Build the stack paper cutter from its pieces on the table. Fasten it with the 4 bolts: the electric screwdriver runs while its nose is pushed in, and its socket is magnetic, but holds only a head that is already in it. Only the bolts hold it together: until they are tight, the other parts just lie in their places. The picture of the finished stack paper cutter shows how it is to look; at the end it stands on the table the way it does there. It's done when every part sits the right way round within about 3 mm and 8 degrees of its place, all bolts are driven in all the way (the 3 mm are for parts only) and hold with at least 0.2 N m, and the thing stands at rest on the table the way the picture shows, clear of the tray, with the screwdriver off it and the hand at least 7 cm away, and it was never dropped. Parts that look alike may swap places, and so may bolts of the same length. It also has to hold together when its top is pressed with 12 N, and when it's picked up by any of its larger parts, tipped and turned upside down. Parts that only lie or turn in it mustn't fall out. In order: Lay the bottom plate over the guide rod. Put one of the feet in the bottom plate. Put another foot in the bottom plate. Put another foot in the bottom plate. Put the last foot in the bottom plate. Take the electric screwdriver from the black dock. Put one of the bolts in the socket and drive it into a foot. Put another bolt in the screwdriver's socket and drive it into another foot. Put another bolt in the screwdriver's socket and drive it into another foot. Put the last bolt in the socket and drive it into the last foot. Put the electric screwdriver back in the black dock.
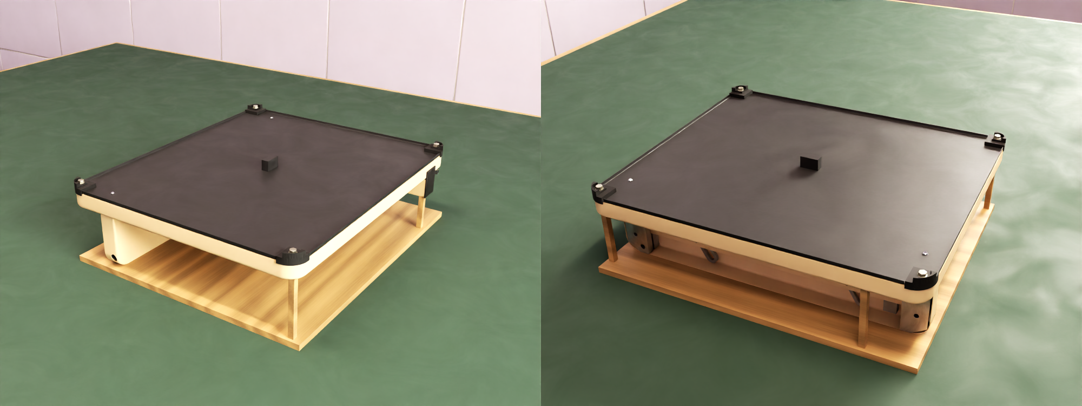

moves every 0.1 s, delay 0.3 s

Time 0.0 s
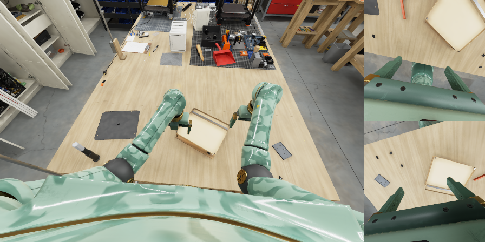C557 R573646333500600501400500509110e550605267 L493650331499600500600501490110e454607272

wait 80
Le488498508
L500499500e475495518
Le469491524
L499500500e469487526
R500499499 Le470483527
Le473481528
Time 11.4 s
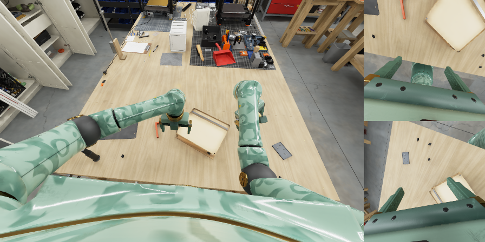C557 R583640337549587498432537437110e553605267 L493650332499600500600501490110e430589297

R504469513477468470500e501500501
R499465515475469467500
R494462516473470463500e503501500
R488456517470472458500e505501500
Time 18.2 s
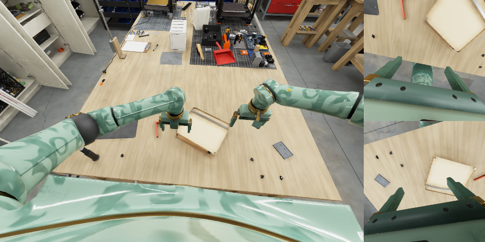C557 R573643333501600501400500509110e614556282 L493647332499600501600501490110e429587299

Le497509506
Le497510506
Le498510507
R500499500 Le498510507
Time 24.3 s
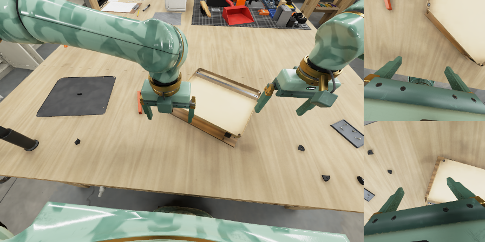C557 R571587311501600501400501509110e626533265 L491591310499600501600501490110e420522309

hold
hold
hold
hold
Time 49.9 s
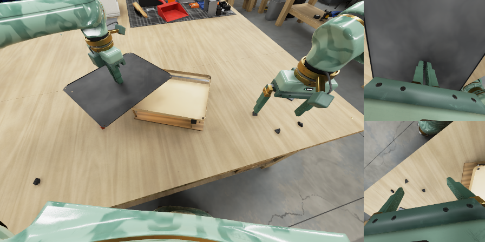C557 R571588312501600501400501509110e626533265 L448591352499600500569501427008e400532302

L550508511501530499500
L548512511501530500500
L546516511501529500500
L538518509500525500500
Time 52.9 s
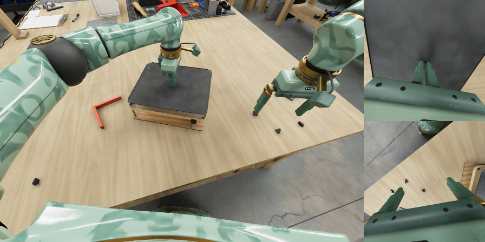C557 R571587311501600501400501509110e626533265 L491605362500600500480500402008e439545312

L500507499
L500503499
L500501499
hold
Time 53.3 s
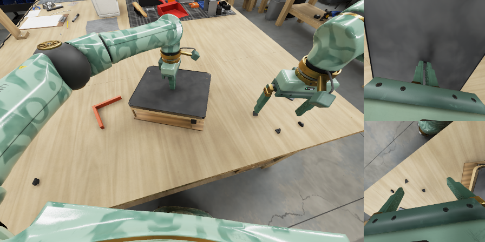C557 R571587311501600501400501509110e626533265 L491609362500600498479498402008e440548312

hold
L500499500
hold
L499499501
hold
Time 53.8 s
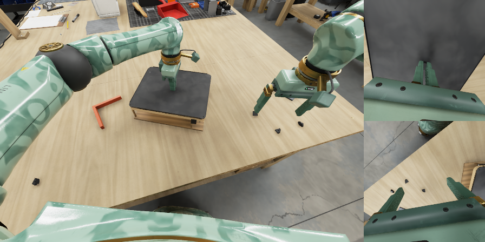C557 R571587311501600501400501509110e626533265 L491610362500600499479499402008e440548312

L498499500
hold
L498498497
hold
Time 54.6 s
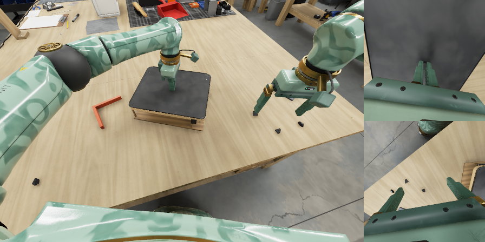C557 R571587311501600501400501509110e626533265 L490610362500600499479499402008e439548312

L500498503
L497498502
L496498500
L496498497
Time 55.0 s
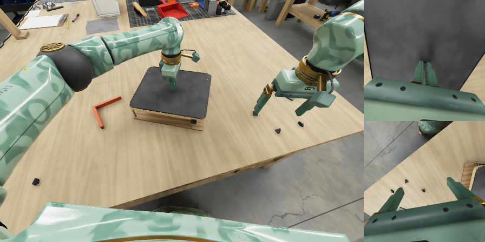C557 R571587311501600501400501509110e626533265 L492610362500600498480498402008e441548312

L497498496
L500498495
L502499496
L502499500500499500500
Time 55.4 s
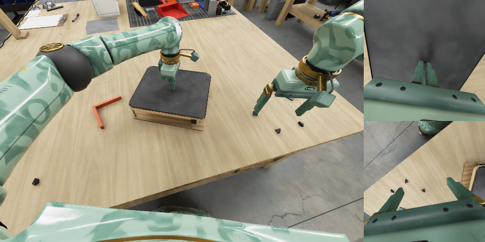C557 R571587311501600501400501509110e626533265 L490610362500600499479499402008e439548312

L501499502500498500500
hold
L500499500500500500500
L500498499500503500500
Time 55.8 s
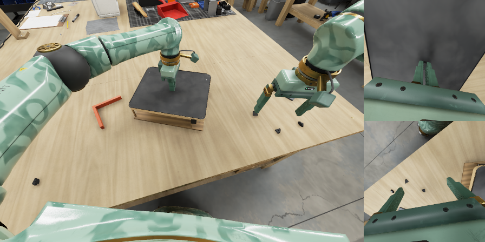C557 R571587311501600501400501509110e626533265 L491610362500600499480499402008e439548312

L500498499499504500500
hold
L500498499500501500500
L500499499501499500500
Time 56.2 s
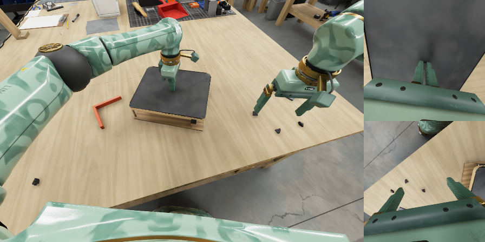C557 R571587311501600501400501509110e626533265 L491610362500600499479499402008e440548312

L500499499501498500500
hold
hold
hold
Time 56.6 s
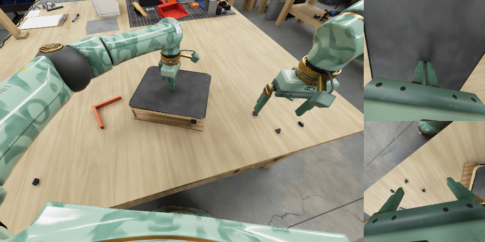C557 R571587311501600501400501509110e626533265 L491610362500600500478500402008e439548312

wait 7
L499497500
L499495500498499500500
hold
hold
hold
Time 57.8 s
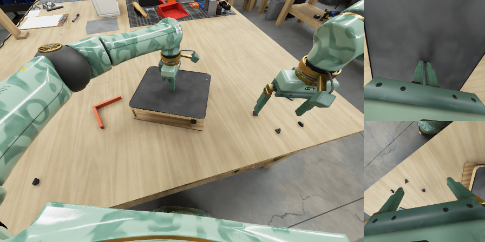C557 R571587311501600501400501509110e626533265 L491610362500600499479499402008e439548312

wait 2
L500498499
L500499499
L500501499
L500502499
L500502499
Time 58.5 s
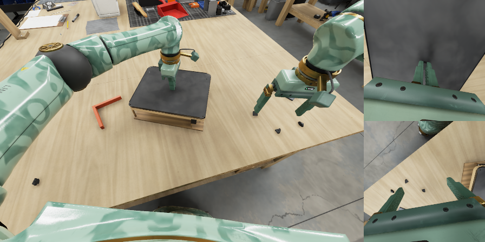C557 R571587311501600501400501509110e626533265 L491609362500600498480498402008e440548312

hold
L500502498
hold
L499501499
hold
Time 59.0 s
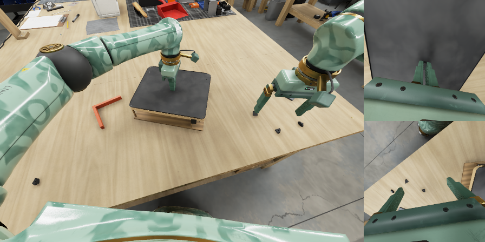C557 R571587311501600501400501509110e626533265 L491610362500600499480499402008e440549312

hold
L500501499
hold
L501502499
L500501498
hold
L500501498
L499501498
L498501498
hold
L498501499
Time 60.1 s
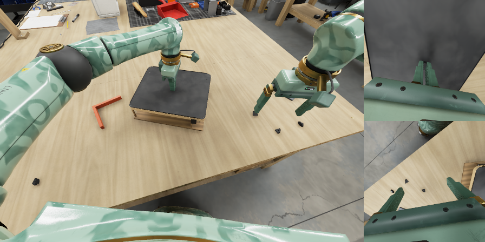C557 R571587311501600501400501509110e626533265 L491610362500600499480499402008e440549312

L498501501
hold
L499501502
L501501501
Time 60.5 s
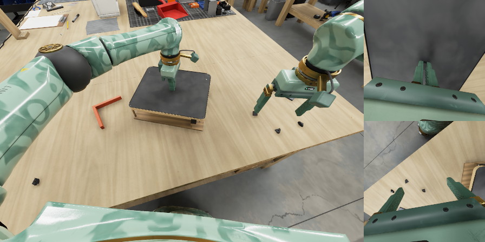C557 R571587311501600501400501509110e626533265 L490610362500600499479499402008e439549312

L502501501
L502501500
L502501499
L503501498
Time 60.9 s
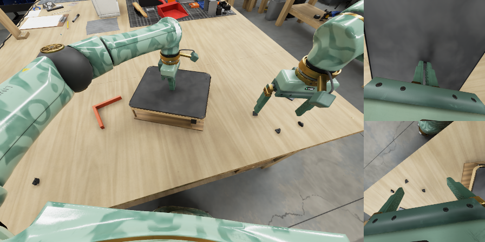C557 R571587311501600501400501509110e626533265 L491610363500600499480499402008e440549312

L502501497
L502500497
L501500497
L500500497
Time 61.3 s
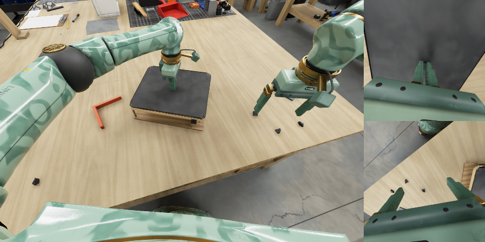C557 R571587311501600501400501509110e626533265 L491610362500600499480499402008e441549312

L498500497
hold
L498501498
L498501498
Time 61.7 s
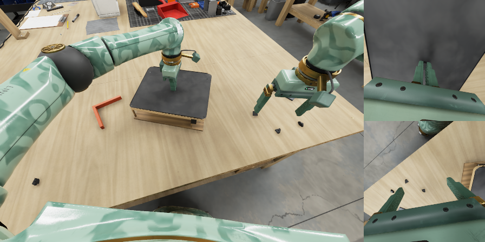C557 R571587311501600501400501509110e626533265 L491610362500600499480499402008e440549312

L498500499
L499500500
L500500500500501501500
L500501500500502500500
hold
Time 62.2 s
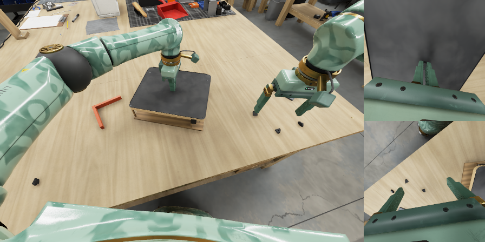C557 R571587311501600501400501509110e626533265 L491610361500600499479499402008e439549312

L499502500
hold
L499502499500500501500
L500501499500499501500
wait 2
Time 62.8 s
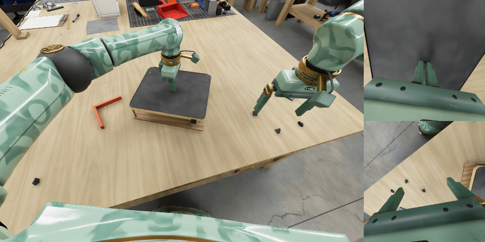C557 R571587311501600501400501509110e626533265 L491610362500600499478499402008e440549312

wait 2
L499501499
hold
L500501500
L501501500
hold
L500501498
L500500498
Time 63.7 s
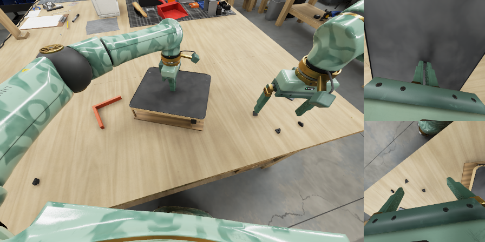C557 R571587311501600501400501509110e626533265 L491610362500600499479499402008e440549312

hold
L500501498
L499501498
L498501498
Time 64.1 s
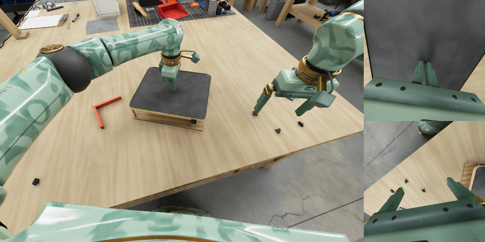C557 R571587311501600501400501509110e626533265 L491610361500600499479499402008e439549312

hold
L498500499
L497501500
hold
L498501500
L498501501
L498501502
L499501502
hold
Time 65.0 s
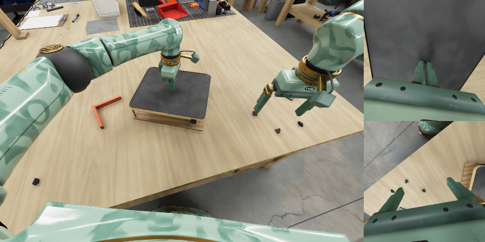C557 R571587311501600501400501509110e626533265 L491610362500600499479499402008e439549312

L500501502
hold
L500501501
L501501501
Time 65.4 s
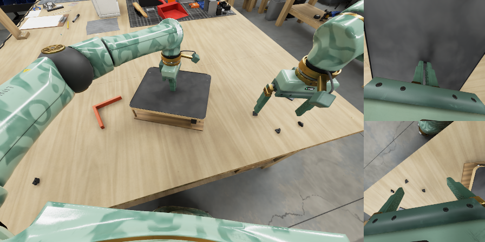C557 R571587311501600501400501509110e626533265 L491610362500600499479499402008e440549312

L502501500
L501500499
hold
L502501498
L501501497
L500500496
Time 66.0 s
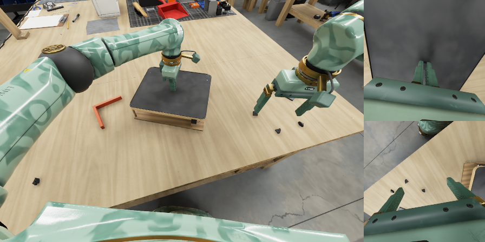C557 R571587311501600501400501509110e626533265 L491610361500600499479499402008e440549312

hold
L500501496
L499501495
L498501495
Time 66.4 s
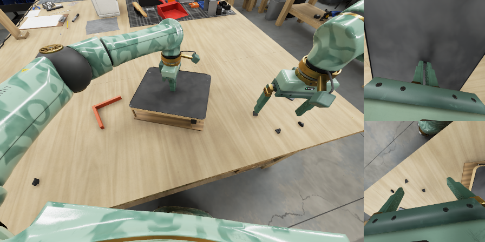C557 R571587311501600501400501509110e626533265 L491610361500600499479499402008e439549312

L498501496
L500497499500500500500
hold
hold
hold
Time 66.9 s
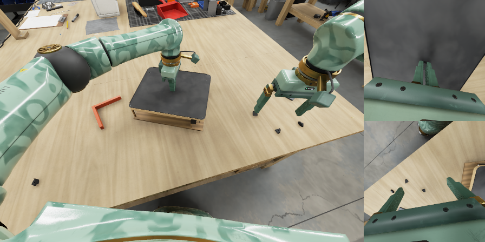C557 R571587311501600501400501509110e626533265 L491610361500600500479500402008e439549312

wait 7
L500498500500499500500
L501498500500498500500
L502498501
hold
L502498501
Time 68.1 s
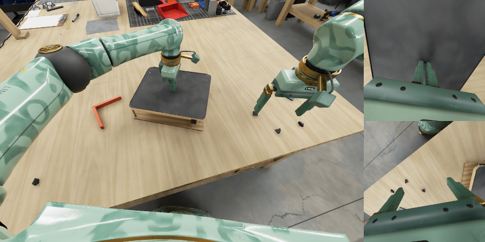C557 R571587311501600501400501509110e626533265 L491610361500600500479500402008e439549312

hold
L502498501501498499500
hold
hold
hold
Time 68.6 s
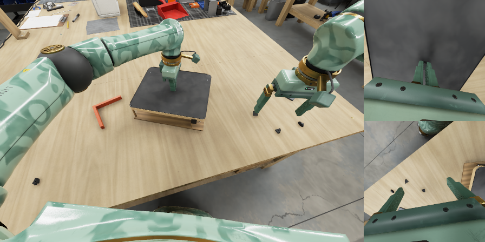C557 R571587311501600501400501509110e626533265 L491610362500600500480500402008e440549312

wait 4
L502499501500498499517
hold
hold
hold
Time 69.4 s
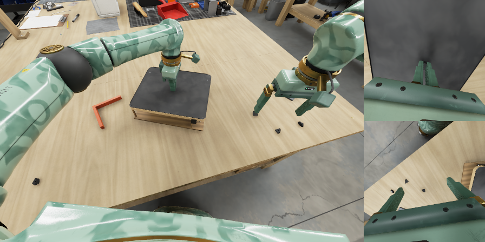C557 R571587311501600501400501509110e626533265 L492610362500600500480500402024e440549312

hold
L500497499
L500493499
L500485500
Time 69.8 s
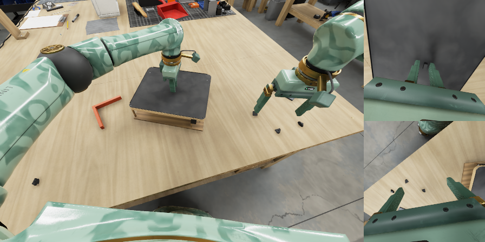C557 R571587311501600501400501509110e626533265 L492610362501600500481500402025e440549312

L499477500
L500470500
L500466500
L500471500
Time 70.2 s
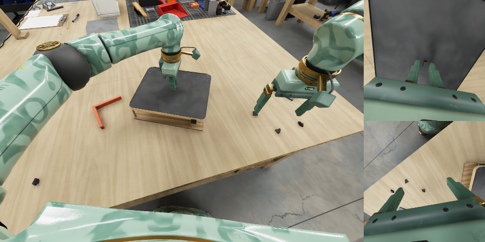C557 R571587311501600501400501509110e626533265 L492605362501600500482500402025e439546312

L499480499
L499490499
hold
hold
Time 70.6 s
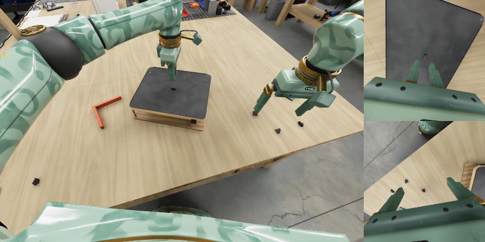C557 R571587311501600501400501509110e626533265 L492593362501600500482500402025e438540313

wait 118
R501500500500501500460
R503502500500506500460
R506506501500513500460
R511511503500522500460
